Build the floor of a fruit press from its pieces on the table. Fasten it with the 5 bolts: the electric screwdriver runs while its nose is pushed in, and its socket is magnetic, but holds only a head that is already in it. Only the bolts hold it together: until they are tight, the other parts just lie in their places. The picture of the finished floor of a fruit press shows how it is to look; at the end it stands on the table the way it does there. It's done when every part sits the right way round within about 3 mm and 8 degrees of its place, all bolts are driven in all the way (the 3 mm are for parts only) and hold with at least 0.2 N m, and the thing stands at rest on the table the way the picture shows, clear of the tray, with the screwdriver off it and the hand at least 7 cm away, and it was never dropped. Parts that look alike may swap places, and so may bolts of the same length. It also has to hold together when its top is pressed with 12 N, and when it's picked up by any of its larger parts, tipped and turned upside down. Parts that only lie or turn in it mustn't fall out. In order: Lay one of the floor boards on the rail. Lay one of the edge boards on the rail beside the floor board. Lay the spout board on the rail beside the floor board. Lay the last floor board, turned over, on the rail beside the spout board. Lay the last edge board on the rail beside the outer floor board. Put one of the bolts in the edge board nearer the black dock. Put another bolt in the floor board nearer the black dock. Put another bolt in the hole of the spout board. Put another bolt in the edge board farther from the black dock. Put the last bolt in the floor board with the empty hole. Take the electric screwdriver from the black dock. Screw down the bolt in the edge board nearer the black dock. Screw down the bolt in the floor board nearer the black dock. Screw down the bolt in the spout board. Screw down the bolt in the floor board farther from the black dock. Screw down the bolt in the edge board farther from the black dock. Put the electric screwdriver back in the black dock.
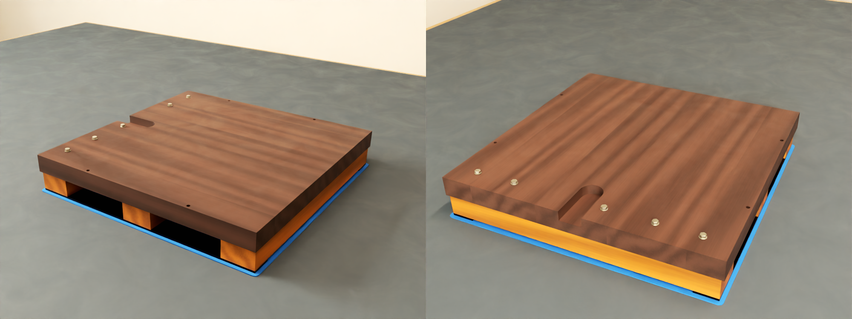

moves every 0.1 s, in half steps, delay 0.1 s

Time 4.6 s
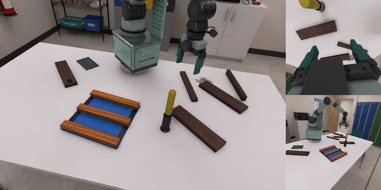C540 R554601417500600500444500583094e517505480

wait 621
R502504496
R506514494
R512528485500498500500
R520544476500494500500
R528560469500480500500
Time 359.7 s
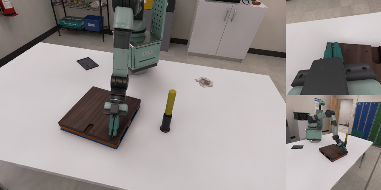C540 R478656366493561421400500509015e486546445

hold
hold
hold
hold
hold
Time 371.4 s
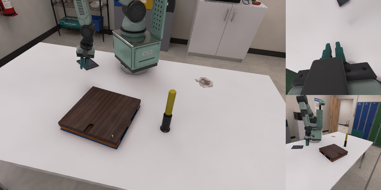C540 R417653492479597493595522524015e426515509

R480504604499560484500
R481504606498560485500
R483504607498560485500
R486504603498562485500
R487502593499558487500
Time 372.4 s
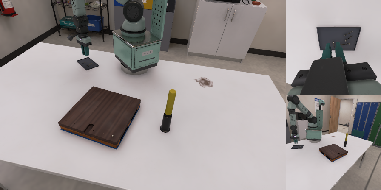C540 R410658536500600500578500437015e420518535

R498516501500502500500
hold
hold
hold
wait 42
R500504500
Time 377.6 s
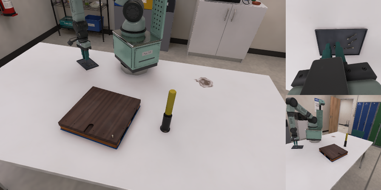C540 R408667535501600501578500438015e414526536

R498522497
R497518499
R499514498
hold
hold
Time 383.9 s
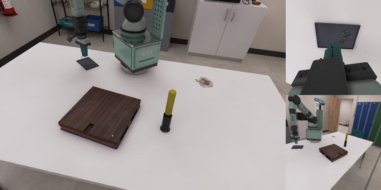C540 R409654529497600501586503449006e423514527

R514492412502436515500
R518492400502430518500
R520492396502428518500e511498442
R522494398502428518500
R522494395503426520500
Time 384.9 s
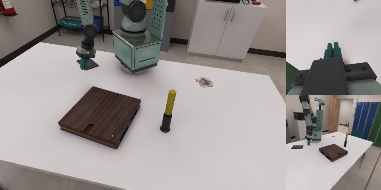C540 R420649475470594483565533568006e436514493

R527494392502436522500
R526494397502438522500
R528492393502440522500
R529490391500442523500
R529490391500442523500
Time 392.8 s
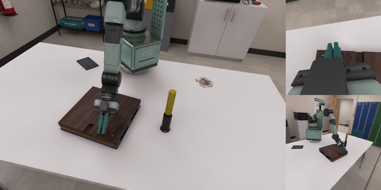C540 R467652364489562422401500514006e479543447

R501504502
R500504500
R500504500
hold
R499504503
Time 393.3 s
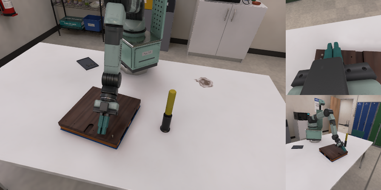C540 R467652364489561422401500514006e479544446

hold
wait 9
R500504504
R501504509e507498500
R501506513
R502508515
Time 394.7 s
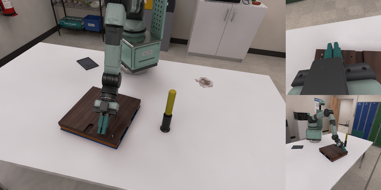C540 R467652365488560421401500514006e479544446

R503512520
R505514523
R505516523506500499504
R505518523
R504518521
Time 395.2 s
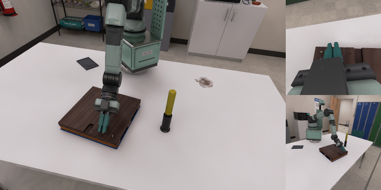C540 R467653368488560421401500515007e479543446

R505520516
R502510508
hold
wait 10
R502504503502500499514
R502504503502500499509
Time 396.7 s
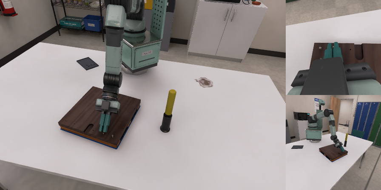C540 R467655369488561422401500514006e479544446

hold
R501498502
hold
hold
hold
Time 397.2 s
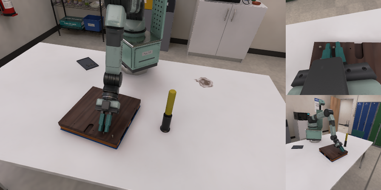C540 R467656370489562422401500514015e479544446

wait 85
R500492500
R499480503
R495462508
R490450513504502500500
R477460535511508498500
R466480559517512497500
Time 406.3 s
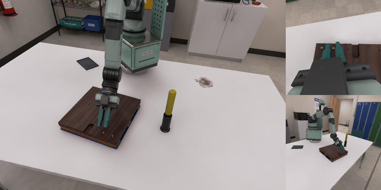C540 R466647373488563424401500516015e478534451

R457498578521516496500
R452506593525518494500
R451510600525520491500
R453510604525520491500
R458510603525520491500
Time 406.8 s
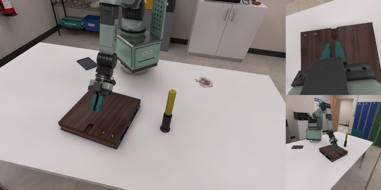C540 R454647396481578441405500532015e473524458

R458510603527520490500
R464508602527516490500
R468508604527510490500
R471506605532496495500
R472506607534480498500
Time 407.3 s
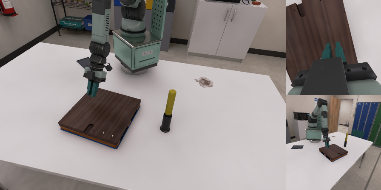C540 R443650425481592465410498544015e465517466

R473506608535470495500
R473506606534464493500
R477506603530460491500
R480506604529458489500
R481504603521458489500
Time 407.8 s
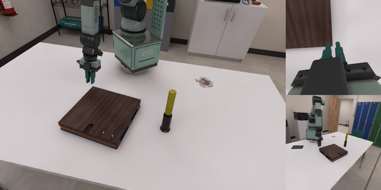C540 R436651455493599491401494512015e449514478

R478502602514456492500
R476504602509454495500
R474508598505452497500
R472508599502452499500
R472508599500452500500
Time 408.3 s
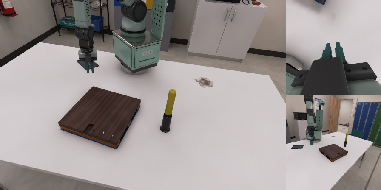C540 R429652483500600500405500467015e436513494

R471506598501452502500
R471506598501452502500
R472504592500454500500
R478506582500458500500
R483516564500468500500
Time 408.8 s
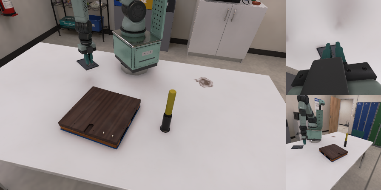C540 R421654509500600499429500429015e428514506

R488524545503478501500
R492526526501488502500
R498522508500496500500
R500512500
R500504500
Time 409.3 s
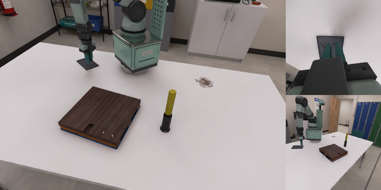C540 R419660517500600499440500420015e423521502

hold
hold
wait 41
R500500500500500500503
R498506501
R497514502500500500496
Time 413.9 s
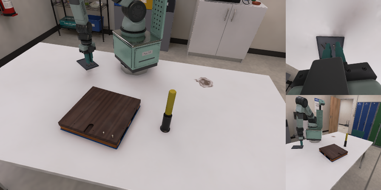C540 R419661517500600500440500420016e423522501

R494524506
R492532510
R493534507
R496528505
R499520503
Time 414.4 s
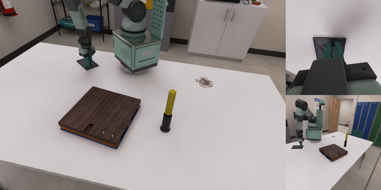C540 R418668519500600500440500420011e419531497

R498516501
R500510500
R500504500
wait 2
R500502500500500500497
hold
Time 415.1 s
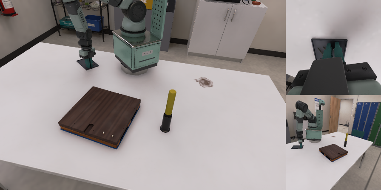C540 R418670519500600500440500420011e418534495

R500502500500500500497
R500502500500500500497
hold
hold
hold
hold
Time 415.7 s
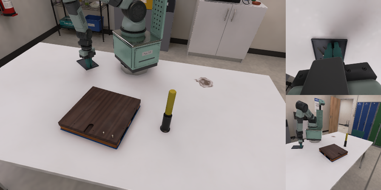C540 R417670519500600500440500420007e418534495

hold
hold
R500502500500500500497
hold
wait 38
R500496500
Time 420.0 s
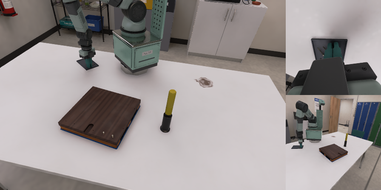C540 R417670519500600500440500420006e418534495

R500486500
R501468502
R500444500
R504434488500504500500
R507436470499508506500
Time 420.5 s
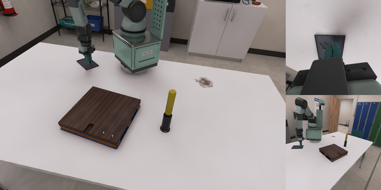C540 R418659518500600500439499421006e423521503

R512454443496512509500
R519478416494518513500
R522490398492522514500
R522494395491524515500
R522494390486524516500
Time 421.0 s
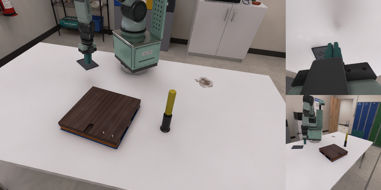C540 R423652495487599495427487433006e442515484

R521494393485522514500
R523494392481522512500
R526494390479522511500
R526492390477522509500
R524490394476522507500
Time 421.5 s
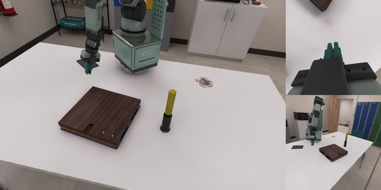C540 R430651465474595482417468454006e461515469

R526490393474520504500
R525490391473520502500
R524492389472520501500
R523494392471518499500
R526494390469516496500
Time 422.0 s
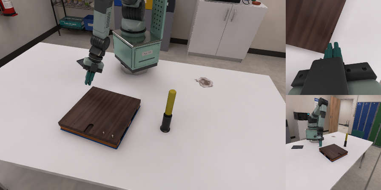C540 R436648435467588465411459480006e474517463

R523492392470516493500
R525490391468516489500
R529490391468514487500
R531490390469514484500
R530490388468512482500
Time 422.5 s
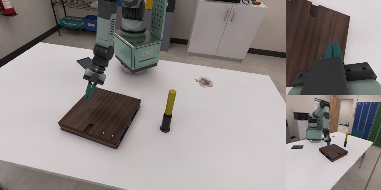C540 R444646405469578445406467505006e475522459

R528488389469512479500
R527488392469510477500
R528490396469508477500
R525494407474506476500
R522506425479504480500
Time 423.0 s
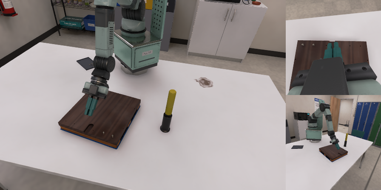C540 R452643376479566428403492521006e468531454

R515528451485504488500
R507538472492502491500
R502532487
R498522497
hold
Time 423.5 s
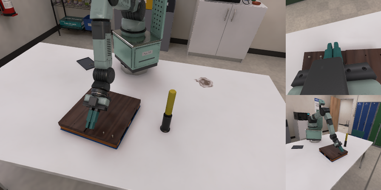C540 R454651369482562424403500523006e464542451

hold
hold
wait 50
R500502500498500501500
R502504499
R502504499
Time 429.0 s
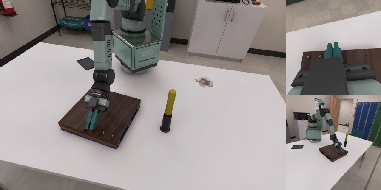C540 R454651369482562423403500523006e464542450

R500504500
R500504500
R500504500
R500504500
R500504500
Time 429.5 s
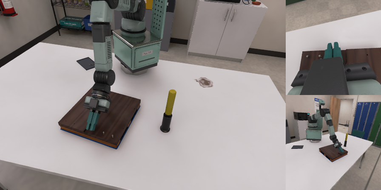C540 R454652369482561423403500523006e464543450

hold
R501504502
hold
hold
hold
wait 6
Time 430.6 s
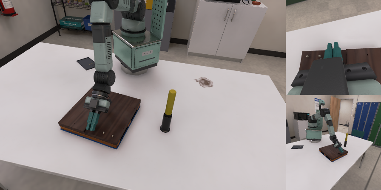C540 R454653369482561423403500523006e464543450

hold
R501504506
R502504511
R504508514
R504510518
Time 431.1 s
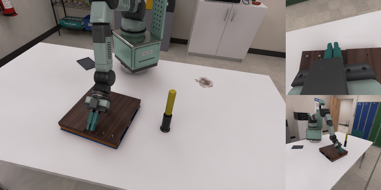C540 R454652369482560422403500523006e464544450

R506512522
R506514522506500499504
R505516520
R505518520
R504520518
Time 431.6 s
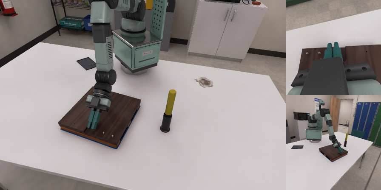C540 R455653372482560422403500523007e463543450

R504514510
R502510508
hold
hold
hold
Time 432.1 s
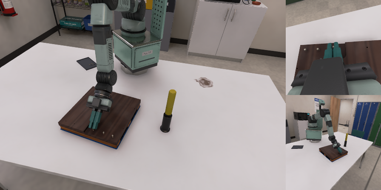C540 R455656374482561423403500523006e463544450

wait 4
R500502504502500499514
R500502504502500499509
hold
hold
hold
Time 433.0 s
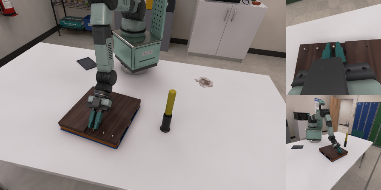C540 R455656374482561423403500523015e463544450

hold
hold
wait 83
R500496500
R500486500
R499470503
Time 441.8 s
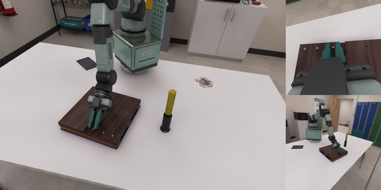C540 R455655374482562423403500523015e463543450

R497452507502502499500
R489454521503508498500
R480468543509516495500
R467488565512524493500
R457502583515530491500
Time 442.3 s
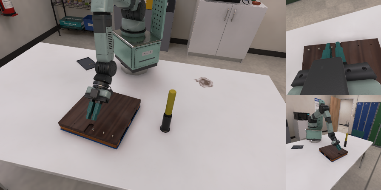C540 R452645381477565428405501531015e465531456

R453510592516532488500
R453510595516534488500
R450510599516534488500
R452508598513532487500
R451508600513532487500
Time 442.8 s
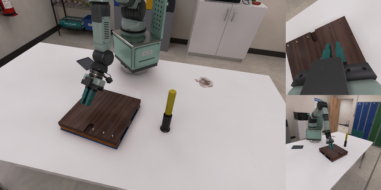C540 R439648407466578447419505559015e461523462

R453508599513530487500
R457506599510528487500
R460508602510530487500
R461510604510530487500
R465510599510528487500
